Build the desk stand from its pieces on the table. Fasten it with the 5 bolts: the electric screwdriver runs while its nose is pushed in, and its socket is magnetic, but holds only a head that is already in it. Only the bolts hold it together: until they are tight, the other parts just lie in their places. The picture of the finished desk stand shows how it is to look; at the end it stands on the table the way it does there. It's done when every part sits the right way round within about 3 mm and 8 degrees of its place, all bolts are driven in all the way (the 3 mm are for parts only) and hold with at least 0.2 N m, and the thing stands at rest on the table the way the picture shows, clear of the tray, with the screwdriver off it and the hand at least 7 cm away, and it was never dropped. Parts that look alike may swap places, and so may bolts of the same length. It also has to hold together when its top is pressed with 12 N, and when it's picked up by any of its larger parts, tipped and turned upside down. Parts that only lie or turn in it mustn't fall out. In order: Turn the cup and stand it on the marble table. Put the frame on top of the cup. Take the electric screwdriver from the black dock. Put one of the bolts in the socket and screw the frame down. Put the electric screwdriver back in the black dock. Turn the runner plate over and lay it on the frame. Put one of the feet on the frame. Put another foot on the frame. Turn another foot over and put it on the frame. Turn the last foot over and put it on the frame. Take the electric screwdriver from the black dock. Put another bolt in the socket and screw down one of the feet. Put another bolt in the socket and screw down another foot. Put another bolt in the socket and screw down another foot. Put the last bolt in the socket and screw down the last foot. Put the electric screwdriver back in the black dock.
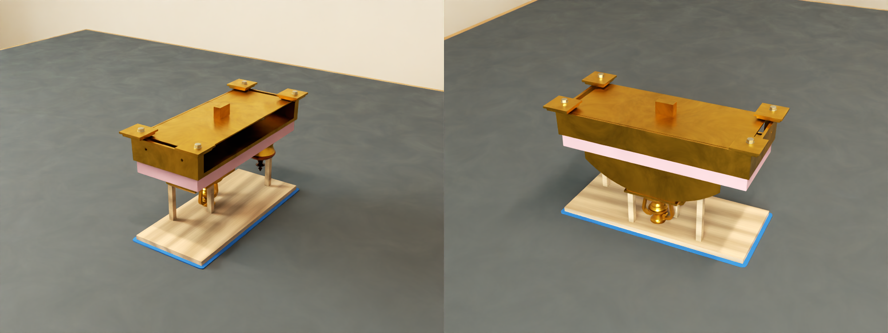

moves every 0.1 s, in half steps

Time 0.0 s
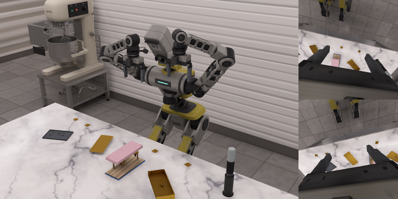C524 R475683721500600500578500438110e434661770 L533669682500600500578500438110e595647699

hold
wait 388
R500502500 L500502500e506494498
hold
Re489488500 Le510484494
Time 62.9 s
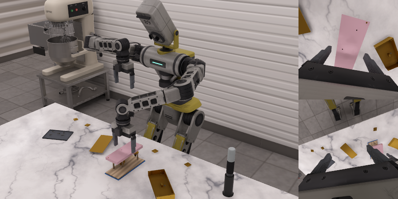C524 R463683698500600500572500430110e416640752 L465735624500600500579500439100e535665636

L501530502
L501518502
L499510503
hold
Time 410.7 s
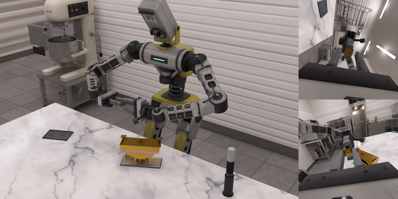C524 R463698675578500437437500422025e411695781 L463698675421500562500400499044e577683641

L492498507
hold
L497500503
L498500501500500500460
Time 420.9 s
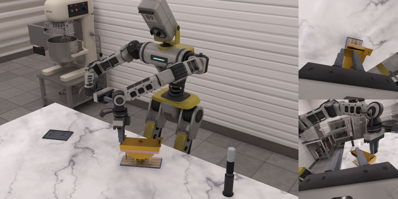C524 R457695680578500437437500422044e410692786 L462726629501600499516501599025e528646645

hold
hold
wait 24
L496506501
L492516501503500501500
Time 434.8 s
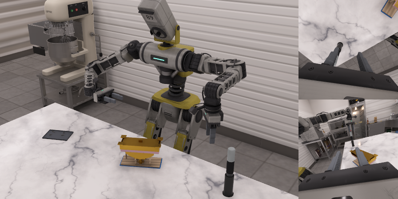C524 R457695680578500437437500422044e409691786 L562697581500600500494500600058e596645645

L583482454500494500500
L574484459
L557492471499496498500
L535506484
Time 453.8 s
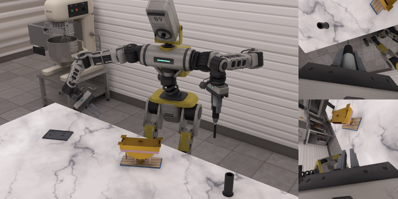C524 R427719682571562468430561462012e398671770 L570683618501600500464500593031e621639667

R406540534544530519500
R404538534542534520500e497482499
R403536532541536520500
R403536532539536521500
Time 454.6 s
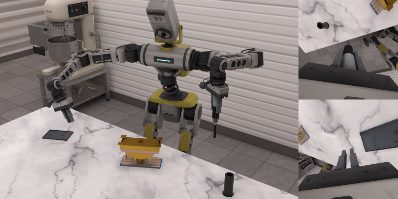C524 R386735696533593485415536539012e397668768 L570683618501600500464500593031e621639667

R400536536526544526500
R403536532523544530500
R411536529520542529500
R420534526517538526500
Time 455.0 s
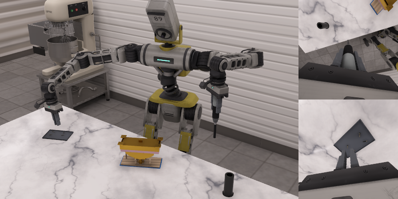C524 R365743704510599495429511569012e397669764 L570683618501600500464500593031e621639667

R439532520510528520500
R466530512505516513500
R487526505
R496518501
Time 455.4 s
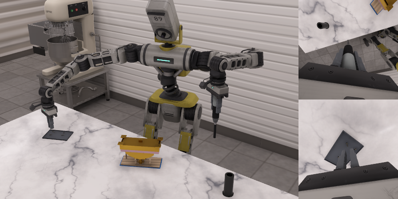C524 R356749707500600500439500579012e398671760 L570683618501600500464500593031e621639667

R498510501
hold
R499502498
hold
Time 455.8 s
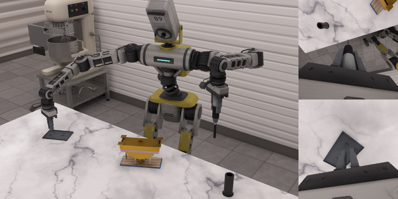C524 R356751707500600500439500579012e398672760 L570683618501600500464500593031e621639667

hold
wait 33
R500508500
R502518499
R501526497
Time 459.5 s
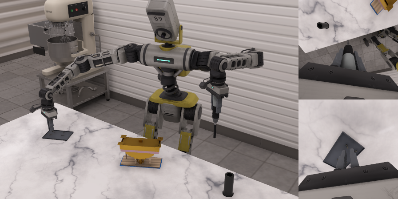C524 R356753706500600500439500579012e398673759 L570683618501600500464500593031e621639667

R503532497500498500500
R503528497
R502522499500498500500
R500514500
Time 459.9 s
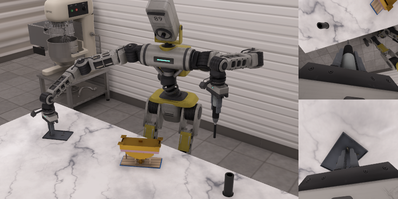C524 R356759706500600500438500578012e399676757 L570683618501600500464500593031e621639667

R500508500
R500504500
hold
R499502503500500500497
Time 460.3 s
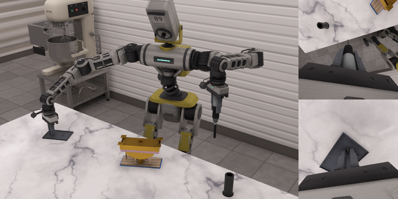C524 R356760706500600500438500578012e399676756 L570683618501600500464500593031e621639667

hold
R501502502500500500497
hold
R500502500500500500497
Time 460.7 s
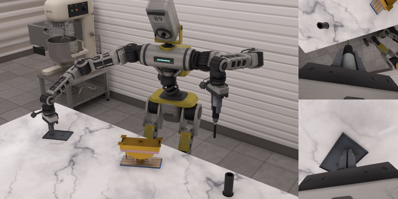C524 R356760706500600500438500578002e399676757 L570683618501600500464500593031e621639667

hold
hold
R500502500500500500505
hold
hold
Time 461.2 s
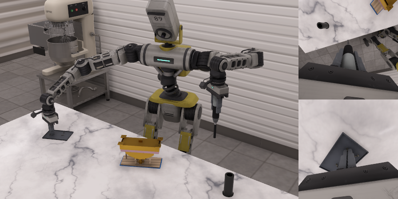C524 R356760706500600500438500578002e399676756 L570683618501600500464500593031e621639667

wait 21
R500490500
R503476501500498500500 L498498501
R514460497500492494500 L490498506500502500500
R530450490497482488500 L476498514500506500500
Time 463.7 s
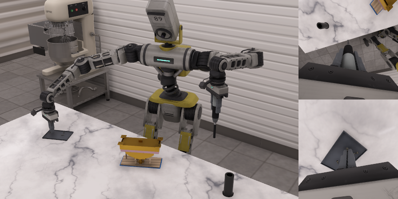C524 R357755706502600500436501577002e399674759 L569683618501600501465500594031e621639667

R553458483496466478500e495478509 L455496522500510500500
R573472477493454471500 L435494531500512500500
R584482473487448468500 L420494536500516500500
R588482473485448467500 L413496541500518500500
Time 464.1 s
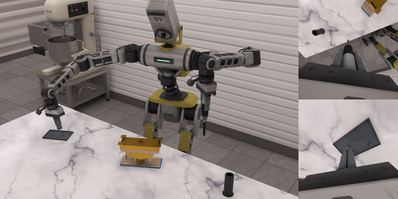C524 R372748701521598498417519552002e398671760 L556682624501600500474500596031e616636664

R587482474482448466500 L412496544501518502500
R586482472478450466500 L411494542501518502500e447472480
R584480473474452467500 L409494543500520500500
R583476475472452468500 L410494545500520500500
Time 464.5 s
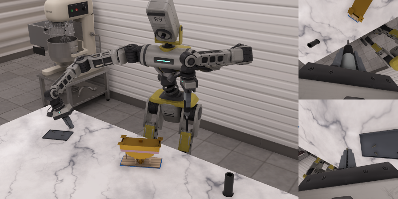C524 R391744695545589495412545514002e398673759 L537682634501600500488500599031e604631659

R584476473468454470500 L411494547501518502500
R585478470467456470500 L415496545501518502500
R584478473464458469500 L415494545500518500500e426476489
R583478471459460469500 L413492546500518500500
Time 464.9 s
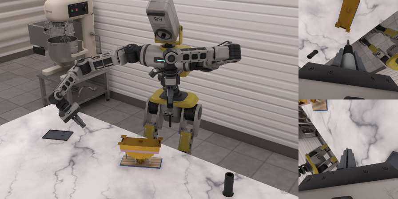C524 R407739690563577493424561477002e399676757 L520681642501600500500500600031e589627655

R583476471458462470500 L413492546498518501500
R581476472456466470500 L413494546501518502500
R581474472454468471500 L412494544501520502500
R581476472452470472500e509522486 L409496543500520500500e412488512
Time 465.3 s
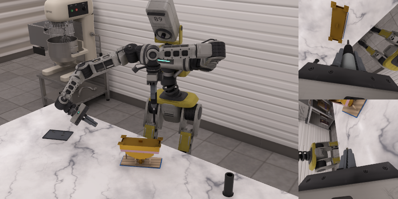C524 R427733683583556491453560435002e401682754 L499680653500600500516500599031e571624655

R581478472450474473500 L408496545498518501500
R579478472448478471500 L408494545498518501500
R578476475448480471500 L408494544500518500500
R577476478448482471500 L409494541501518502500
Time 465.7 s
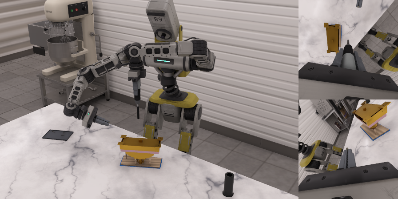C524 R444728677594533490478536410002e404688751 L478679663501600500529500596031e550624659

R571478478448486473500 L419496539501518502500
R563478479454492477500 L432496534499516503500
R546482486467496483500 L453502523498510501500
R531488492478496487500 L475508512500506500500
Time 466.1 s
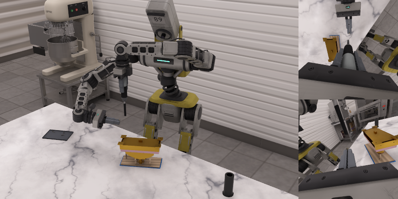C524 R458724673599513489488507401002e409696748 L463679670500600500540500592031e535626666

R517494495486498493500 L491510506
R511498496492500497500 L498508501
R506500498 L500506500
R504500499
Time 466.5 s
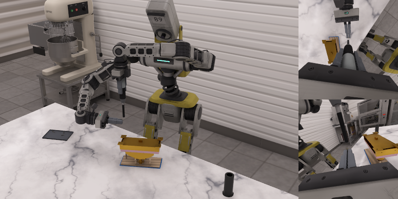C524 R461723672599509489489500401002e410698747 L462681671500600500541500591031e534627666

R502500499500500500500 L500500500
hold
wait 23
L498500501
L493504503
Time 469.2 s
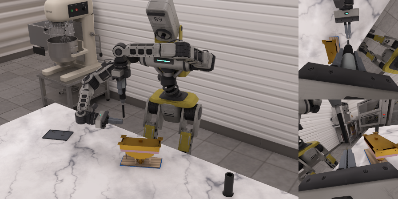C524 R461723672599509489489500401002e410698747 L462682671500600500541500591031e534627666

L489508504
L491510504
L494508502
L496506501
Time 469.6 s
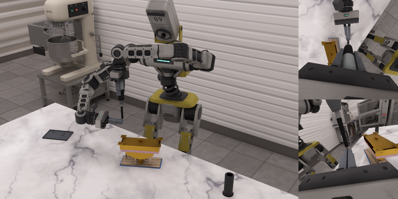C524 R461723672599509489489500401002e410698747 L460684672500600500541500591031e532629666

L498504501
hold
L500502500
L501504502
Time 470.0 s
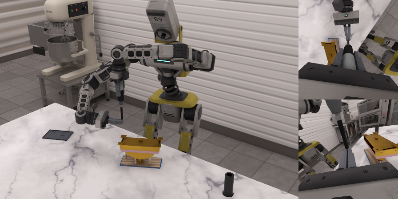C524 R461723672599509489489500401002e410698747 L460685672500600500541500591031e532629666

L501504502
R500496500 L500506500
L500506500
L500508500
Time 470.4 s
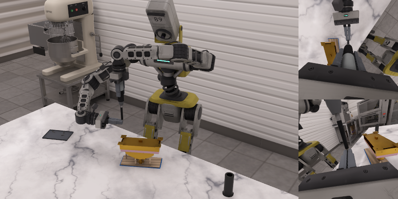C524 R461723672599509489489501401002e410698747 L460685672500600500541500591031e532629666

L500510500
L500514500
L500514500
hold
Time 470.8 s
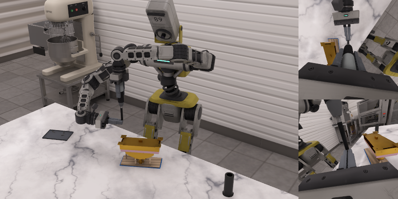C524 R461723672599510489489501401002e410698747 L460687672500600500541500591031e532630666

hold
hold
L500504500
R500496500499498498505 L500498500
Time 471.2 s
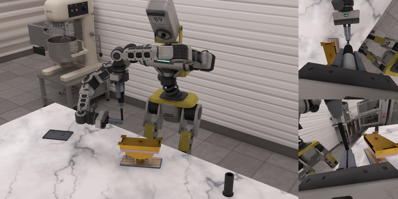C524 R461723672599510489489500401002e410698747 L460687672501600500541500591031e531630666

L500494500
R501498502499500498500 L500496500
R501498502
hold
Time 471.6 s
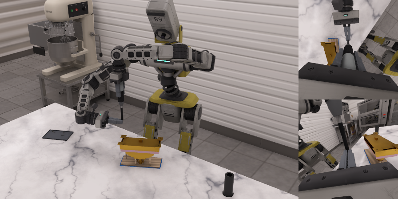C524 R461723672599509489489500401001e410698747 L460685672501600500541499591031e532630666

hold
hold
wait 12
R500500500500500500515 L500500500498500501500
hold
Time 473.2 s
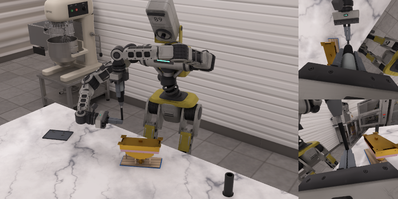C524 R461723672599509489489500401010e410698747 L460686672501600500541500591031e532630666

hold
hold
L500496500
L500486500
L501472502
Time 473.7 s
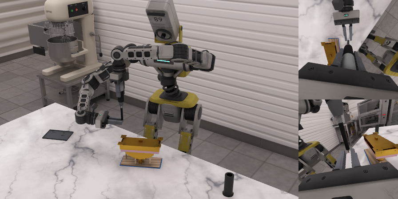C524 R461723672599509489489500401016e410698747 L460685672500600500541500591031e532629666

L501464502
L503466501
L501478502
hold
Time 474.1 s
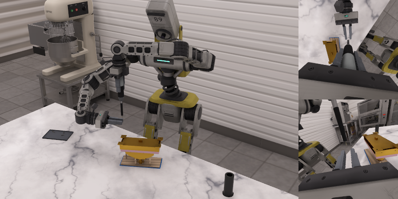C524 R461723672599509489489500401016e410698747 L460679672500600500541500591031e532627667

L500498500
hold
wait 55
L502498499
R490500502 L510500494
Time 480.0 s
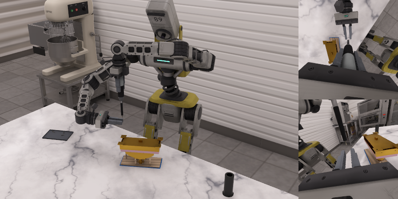C524 R461723672599509489489500401016e410698747 L460679672500600500541500591031e532627667

R481498501500500500526 L524502484e524492486
R491496495499500503500 L545504471
R516496487500500506500 L564504461
R545498471503500512500 L577506450
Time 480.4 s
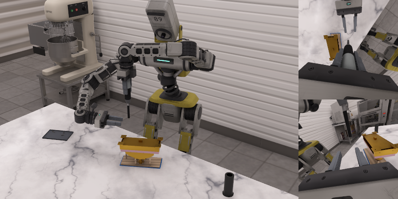C524 R461722670599512489489500401042e410697746 L471680665500600499541500591031e541625662

R563498458503502518500 L583508443
R577496450502502521500 L587510437500500500500
R582494446503502523500e511484448 L588512439e588506473
R583494443503504525500 L586510442
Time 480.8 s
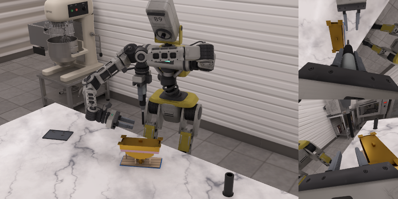C524 R476722660596525489489500401042e413695737 L488682653500600500541501591031e560627655

R578496443503504525500 L583508443500500500500
R578496443503502525500 L576506448
R579496440503502525500 L570506455
R575496444503504523500 L554506468e548504500
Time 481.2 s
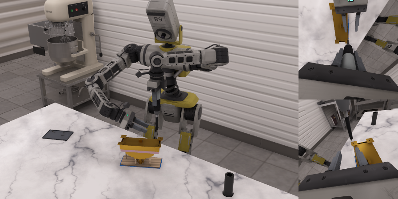C524 R495721646589545489487501401042e420690722 L506685641499600500541500591031e576630652

R568500454501504519500 L533506480
R548508468499502513500 L513506490
R529514480499502509500 L506508498
R512514491
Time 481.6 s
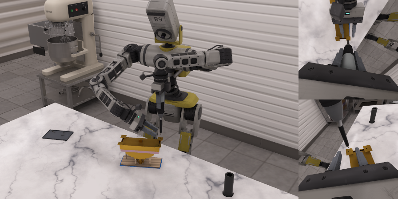C524 R504722640584553487485500401042e427687712 L509687639500600500541500591031e580631652

R504512499 L501500502
R500508500500500500500
R502504499 L500500500
hold
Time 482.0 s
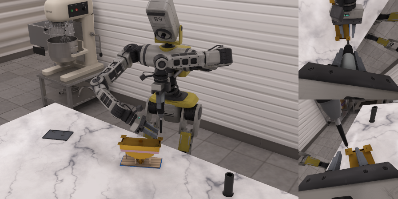C524 R505724640584553487485500401042e428688712 L509687639500600500541500591031e581631652

hold
hold
hold
hold
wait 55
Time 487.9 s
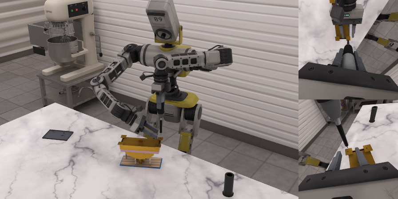C524 R505724640584553487485500401042e428688712 L509687639500600500541500591031e581631652

hold
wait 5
R502502499 L498500501
R509508501 L497506503
R517516500 L497514503
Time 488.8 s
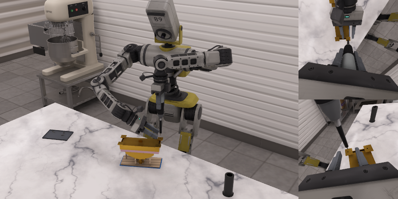C524 R506725640584553487485500401042e429688712 L509688640500600500541500591031e580631652

R521518498 L498516505
R521518498 L498514505
R515512500 L497510503
R506508500 L499506503
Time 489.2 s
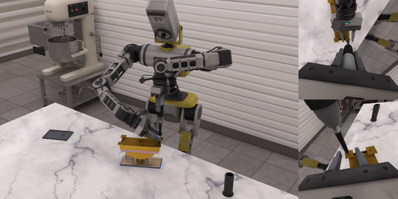C524 R510728639584553487485500401042e431690711 L508691640500600500541500591031e580632651

R504504499
L500500500
L500500500
L500502500
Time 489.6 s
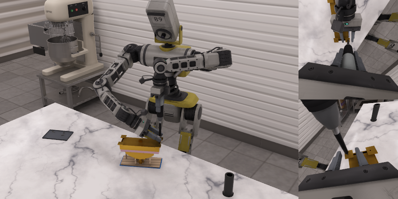C524 R510729639584553487485500401042e432690710 L508692641500600500541500591031e580633651

hold
L502502499
hold
L502504499
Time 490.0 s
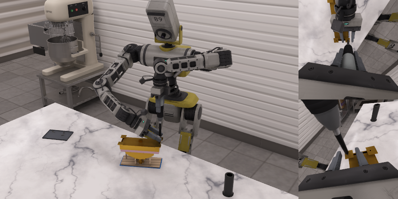C524 R510729639584553487485500401042e432690710 L508692640499600500541500591031e580633651

hold
hold
hold
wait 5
L500500500
